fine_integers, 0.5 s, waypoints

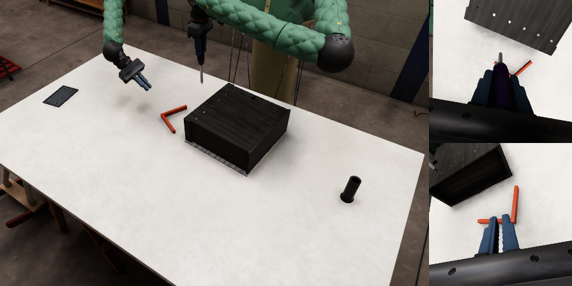R 688 -254 907, 0 83 -56, 96 -16 -23, 8. L 575 -42 1094, 1 0 -100, 100 6 1, 27. Base. Camera 1524 628 1758, -59 -38 -71, -54 84 0
68823,-25396,90706,-18127,-13613,-7229,753,57481,-4163,109415,21434,22851,70,2733,0,0,0

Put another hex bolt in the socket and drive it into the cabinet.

71455,-33396,89594,-21771,-8378,-3732,876,49744,3393,107622,21481,22892,53,1752,-2,-6,-1
